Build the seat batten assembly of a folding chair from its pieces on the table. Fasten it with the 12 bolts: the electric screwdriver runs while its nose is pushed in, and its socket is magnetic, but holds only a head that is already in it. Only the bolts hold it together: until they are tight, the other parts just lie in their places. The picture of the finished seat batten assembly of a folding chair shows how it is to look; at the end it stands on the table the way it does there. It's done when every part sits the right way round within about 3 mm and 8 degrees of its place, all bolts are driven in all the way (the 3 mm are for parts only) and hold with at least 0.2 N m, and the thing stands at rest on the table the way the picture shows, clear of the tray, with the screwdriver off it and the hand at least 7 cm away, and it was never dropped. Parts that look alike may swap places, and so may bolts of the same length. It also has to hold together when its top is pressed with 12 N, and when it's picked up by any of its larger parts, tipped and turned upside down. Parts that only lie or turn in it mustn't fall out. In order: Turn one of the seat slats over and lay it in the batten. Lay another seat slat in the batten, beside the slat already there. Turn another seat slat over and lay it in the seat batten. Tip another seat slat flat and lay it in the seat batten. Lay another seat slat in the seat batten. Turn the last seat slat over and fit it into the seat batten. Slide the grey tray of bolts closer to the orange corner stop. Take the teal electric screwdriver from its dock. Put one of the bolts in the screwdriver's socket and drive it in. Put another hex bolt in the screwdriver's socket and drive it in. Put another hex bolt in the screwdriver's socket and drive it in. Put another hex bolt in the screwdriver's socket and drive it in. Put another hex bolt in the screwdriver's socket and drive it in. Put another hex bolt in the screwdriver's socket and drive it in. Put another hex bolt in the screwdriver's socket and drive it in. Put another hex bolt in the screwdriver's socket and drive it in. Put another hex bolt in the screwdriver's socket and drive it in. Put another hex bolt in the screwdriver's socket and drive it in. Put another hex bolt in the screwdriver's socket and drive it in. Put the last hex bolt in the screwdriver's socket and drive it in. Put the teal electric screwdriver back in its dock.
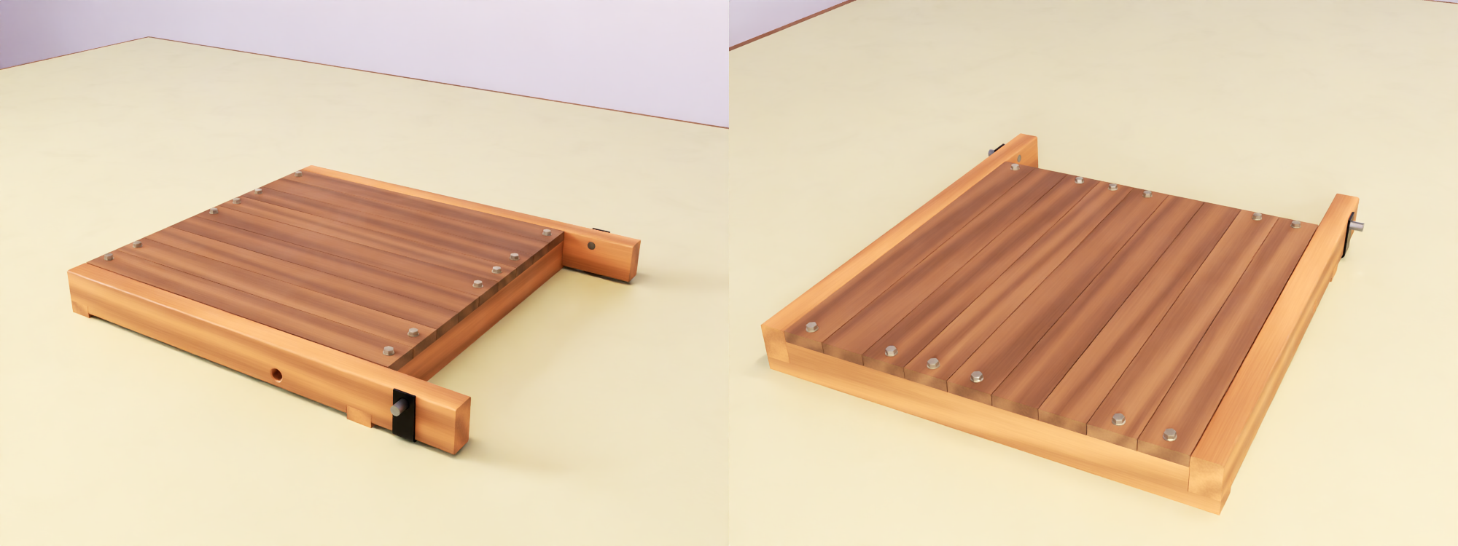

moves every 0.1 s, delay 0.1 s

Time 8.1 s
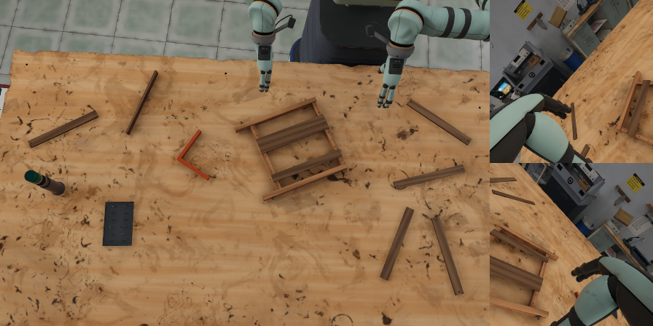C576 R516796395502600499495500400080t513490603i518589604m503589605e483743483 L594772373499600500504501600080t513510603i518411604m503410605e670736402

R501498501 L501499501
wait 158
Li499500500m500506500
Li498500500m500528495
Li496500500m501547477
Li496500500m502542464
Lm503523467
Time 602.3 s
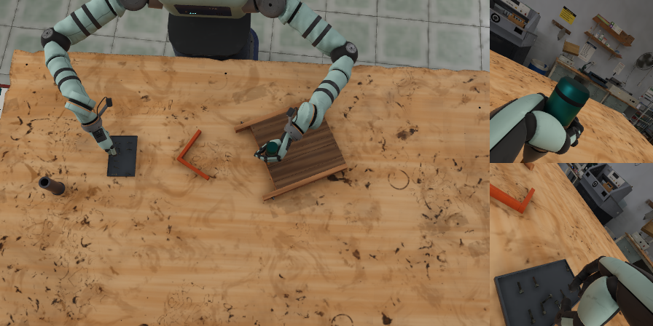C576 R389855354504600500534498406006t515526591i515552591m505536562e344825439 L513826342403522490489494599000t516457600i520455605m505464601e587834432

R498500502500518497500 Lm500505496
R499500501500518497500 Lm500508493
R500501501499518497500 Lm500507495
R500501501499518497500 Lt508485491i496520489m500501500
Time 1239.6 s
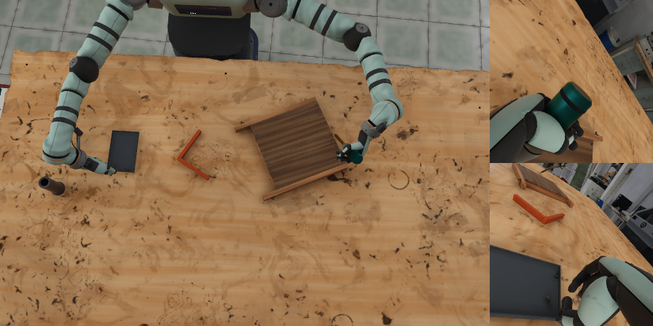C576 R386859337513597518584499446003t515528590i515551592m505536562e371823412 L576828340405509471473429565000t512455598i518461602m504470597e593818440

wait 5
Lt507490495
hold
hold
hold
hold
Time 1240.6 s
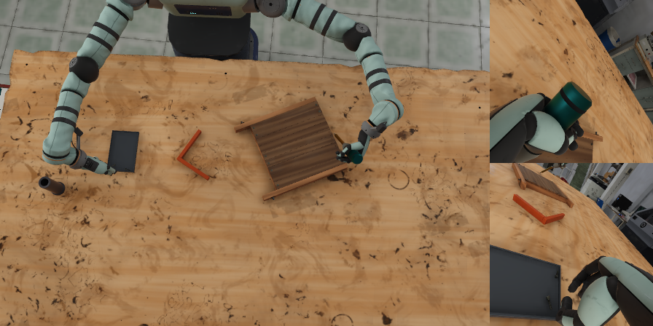C576 R386859337513597518584499446003t515528590i515551592m505536562e371823412 L576828340405509471473429565000t512455598i518460602m504470597e593818440

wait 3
Lm499503498
hold
hold
R500497502 L499496502m500502499
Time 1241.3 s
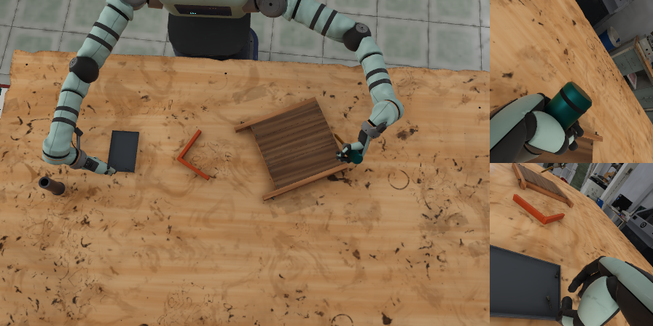C576 R386859337513597518584499446003t515528590i515551592m505536562e371823412 L576828340405509471473429565000t512455598i518460602m504470597e593818440

R500494502 L499493502
R501490503501501500500 L498489502
R504485503502503499500 L494484500501498500500
R508482503502506498500t500496500i500503499 L488482495502496500500
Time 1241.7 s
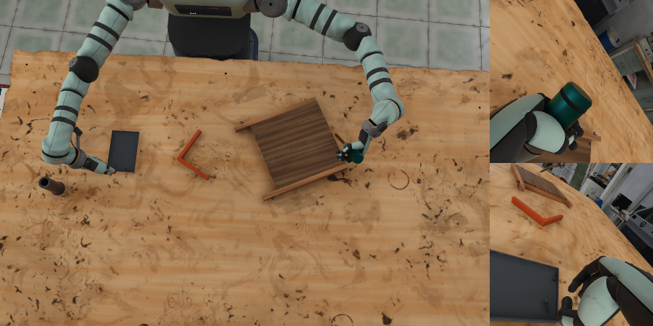C576 R387856337514597520583500444003t515528590i515551592m505536562e371821412 L575824339405509470473428564000t512455598i518460602m504470597e593816440

R513482503503510497500t499491500i499509499 L479485489503494501500
R517484504505513496500t498486500i498514500 L469489483505491502500
R520485504506515495500t498484502i498517502 L461496477507488502500
R522487504506516495500t499486507i499516507 L456501473508486502500
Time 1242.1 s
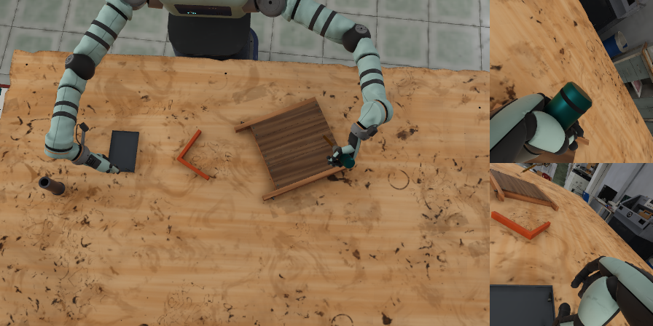C576 R395848338523595523571500430023t513515591i513565592m505536562e367822414 L563821331409510459467423554000t512455598i518461602m504470597e591815435

R522487504506516495500t499488506i499511506 L454502473508485502500
R523487504506517494500t500493504 L452501475508485502500
R524487504506517495500 L450501480509485502500
R524487504507516495500 L448502485509485502500
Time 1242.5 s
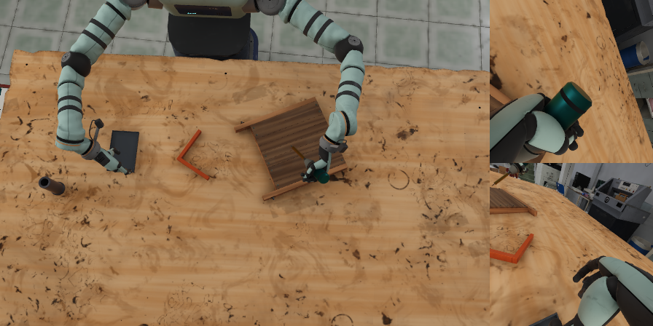C576 R406844339535590525551504414040t513503597i512576598m505536562e363823417 L542823319420513441460415536000t512455598i518461602m504470597e583814424

R524486504507516494500e500494499 L446502490508485502500
R524486504506517495500 L444502493508486503500
R524485504506517495500 L444502495509486503500
R523486503506517494500 L446503496509485502500
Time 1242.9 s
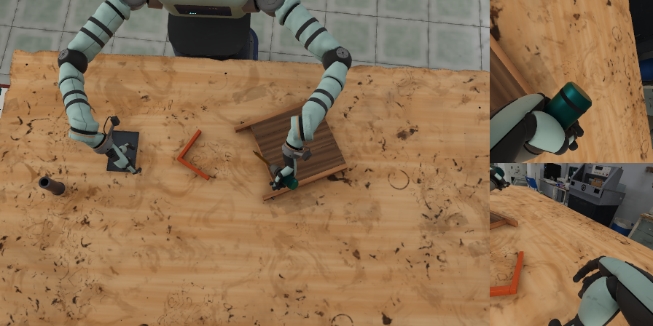C576 R417838340548585523528511405040t513503597i512576598m505536562e362819417 L518825314434518427459410516000t512455598i518461602m504470597e572812413

R523486503506516495500 L447503498509485502500
R523487504507516495500 L447502502509486503500
R523486504507517495500 L448502509509486503500e456497479
R523486504506516495500 L449502515509485502500
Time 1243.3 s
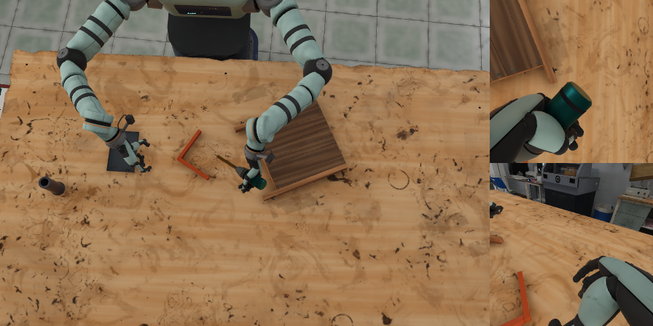C576 R430832341561577517501521402040t513503597i512576598m505536562e364815416 L492827315452526416462408492000t512455598i518461602m504470597e554810403

R520487503505513496500 L449501519509486502500
R515491503504511497500 L451502520508487502500
R511494503503508498500 L457501518507488502500
R507495502501504499500 L465500516506491502500e466489495
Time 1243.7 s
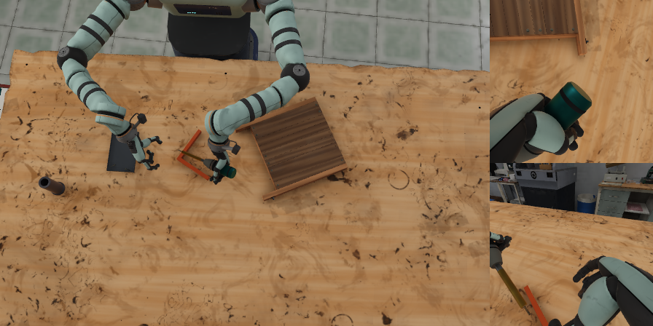C576 R436829342566574512488526404040t513503597i512576598m505536562e366812414 L474829322467534412468408477000t512455598i518461602m504470597e536806398

R504496502 L477499512505494502500
R502498502500500500500 L488498508503496501500
L496498504
hold
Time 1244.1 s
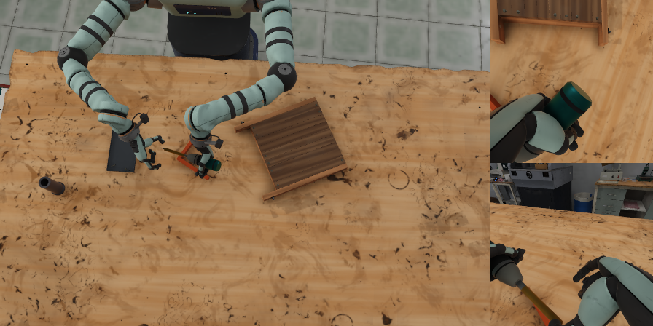C576 R436828342566574512487527404040t513503597i512576598m505536562e366812414 L467829325473537411471409471000t512455598i518461602m504470597e530803397

hold
hold
L500498502
hold
Lt506491496
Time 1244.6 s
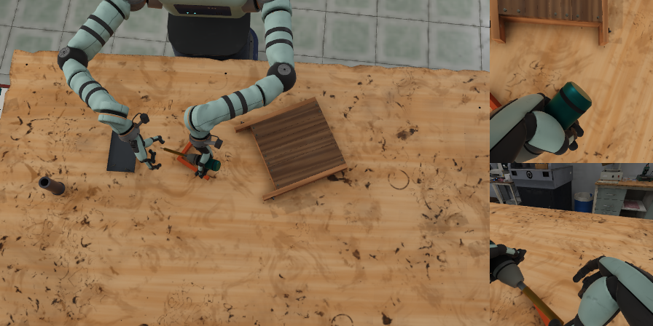C576 R436829342566574512487527404040t513503597i512576598m505536562e366812414 L467830325472537411471409471000t512455598i518461602m504470597e530803397

L501497502501500501500
hold
Lt506490495
hold
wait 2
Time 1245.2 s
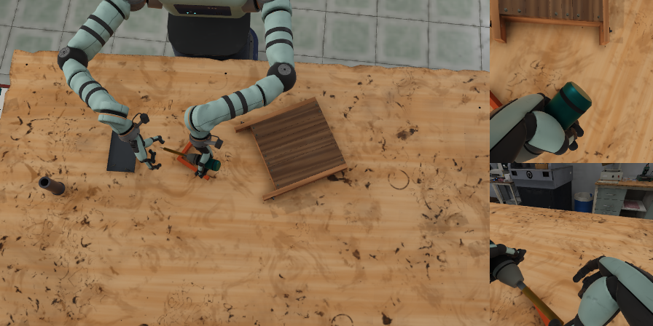C576 R436829342566574512488527404040t513503597i512576598m505536562e366812414 L467830325472537412472409471000t512455598i518461602m504470597e530803397

hold
hold
hold
hold
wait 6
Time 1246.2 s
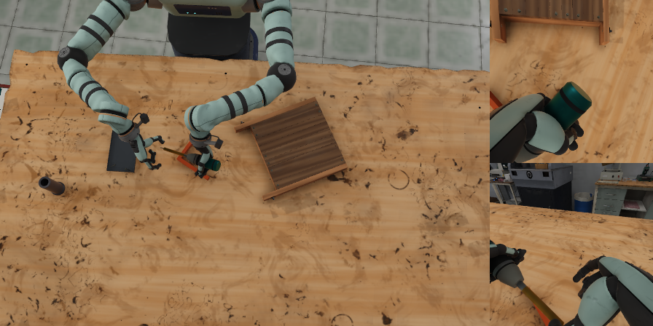C576 R436829342566574512488527404040t513503597i512576598m505536562e366812414 L467830325472537412472409471000t512455598i518461602m504470597e530803397

hold
hold
hold
hold
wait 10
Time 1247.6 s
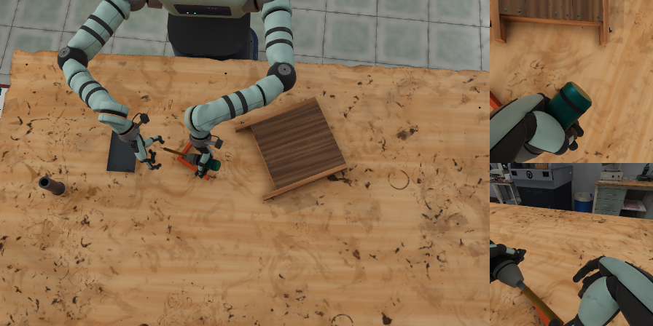C576 R436829342566574512488527404040t513503597i512576598m505536562e366812414 L467830325472537412472409471000t512455598i518461602m504470597e530803397

hold
hold
hold
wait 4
Ri500500501
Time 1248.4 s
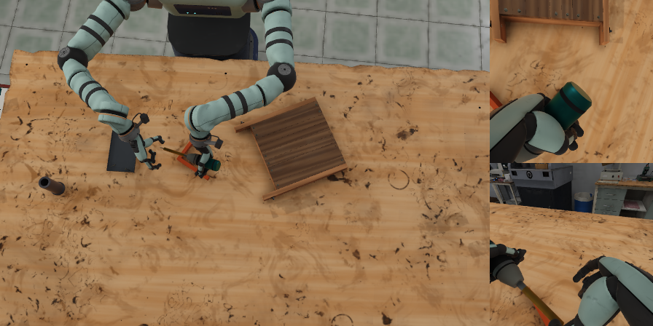C576 R436829342566574512488527404040t513503597i512576598m505536562e366812414 L467830325472537412472409471000t512455598i518461602m504470597e530803397

R502500501t500496505i500505506
R505504500499500500500t501493507i500505507
R509509499
R512513497498500499500i501502501
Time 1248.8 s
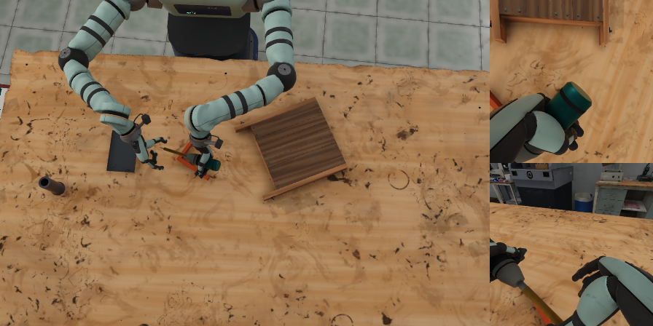C576 R438831341566574512488526404050t514497604i512582605m505536562e367813413 L467830325472537412472409471000t512455598i518461602m504470597e530803397

R513514498t499499500
R512512501t499499500
R508509500i500501500
R505506497
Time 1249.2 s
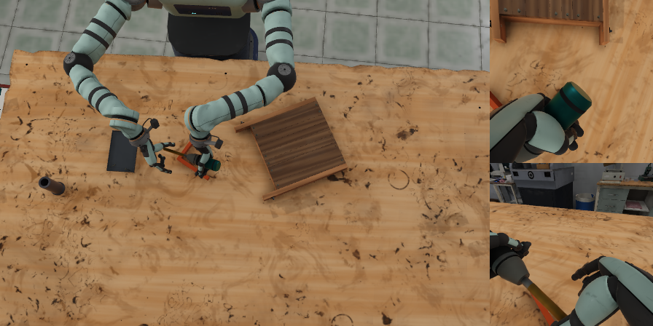C576 R443838339567574511488525404052t513495604i513584605m505536562e369817412 L467830325472537412472409471000t512455598i518461602m504470597e530803397

R502503495 Lm500503498
R500501494 L501498501
R500499494
R499499493
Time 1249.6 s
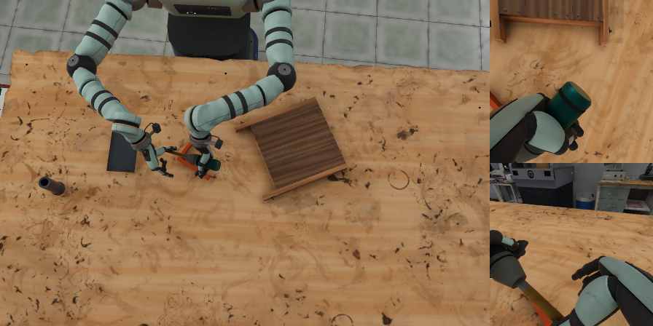C576 R443839337567573511488525404052t513495604i513584605m505536562e372818411 L467830324472537412472409471000t512455598i518461602m504470597e530803397

R499500494
R499500494
R500500494
R501500494
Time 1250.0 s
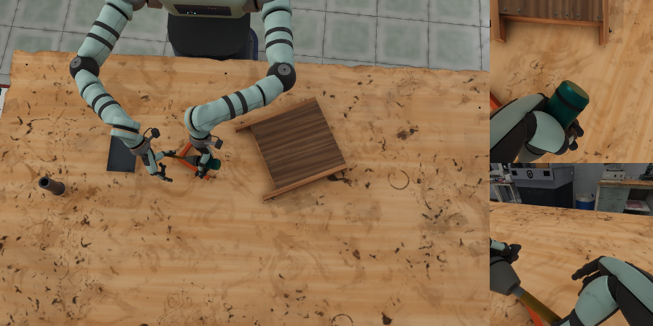C576 R443840333567573511488525404054t513494604i513584605m505536562e374818410 L467830324472537411472409471000t512455598i518461602m504470597e530803397

R500500494
R500500494
R500500494t500503501
R500501494t500504501
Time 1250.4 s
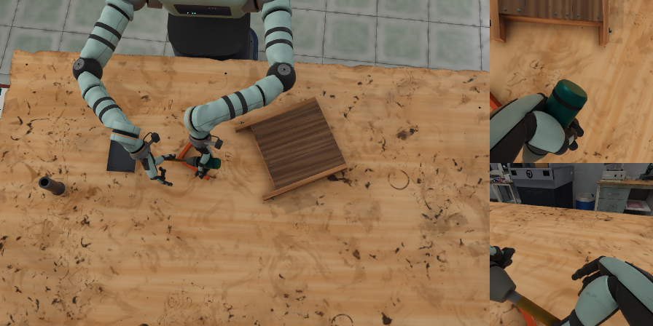C576 R443841330567573511488525404055t512492604i513584605m505536562e377818408 L467830324473537411472409471000t512455598i518461602m504470597e530803397

R500500495
R501499497t500506502
R501499499t500506502
Rt501507502
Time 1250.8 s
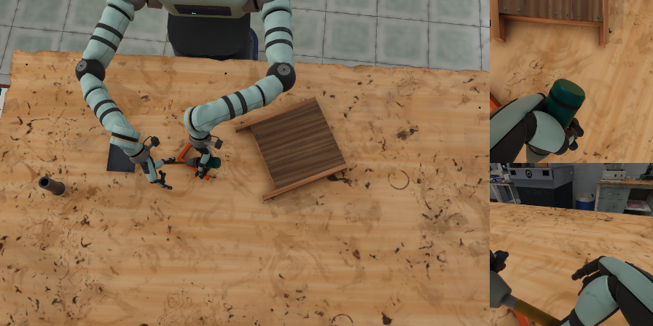C576 R443841328567573511488525404056t512491604i513584605m505536562e378819408 L467830324473537411472409471000t512455598i518461602m504470597e529803397

R500498501t501508502
Rt502509502
hold
hold
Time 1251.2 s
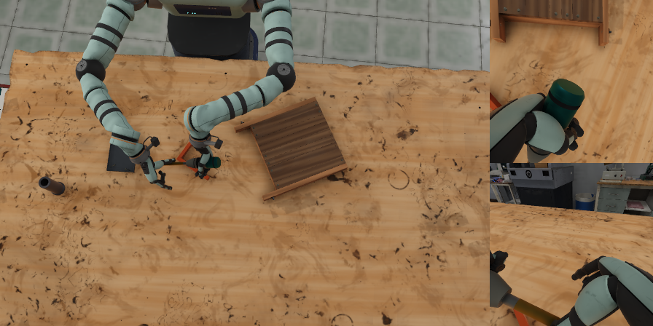C576 R442841328567573511488525404053t512495605i513584605m505536562e378819408 L467830324473537411471409471000t512455598i518461602m504470597e529803397

hold
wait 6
Rt502506500
hold
hold
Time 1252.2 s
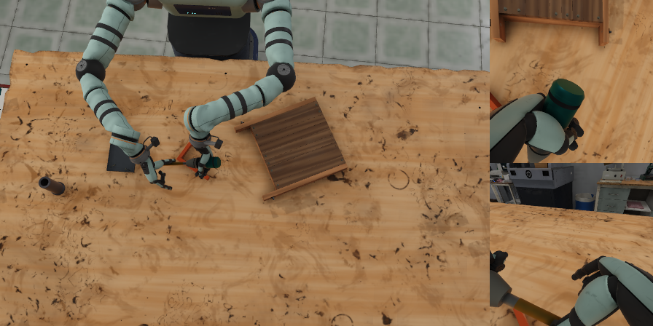C576 R442841328567573511488525404051t513496604i513584605m505536562e378819408 L467830324473537411472409471000t512455598i518461602m504470597e529803397

Rt501505501
Rt501504501
hold
hold
Rt501505501
Rt500505501
hold
Li498509495
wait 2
Rt501505502
hold
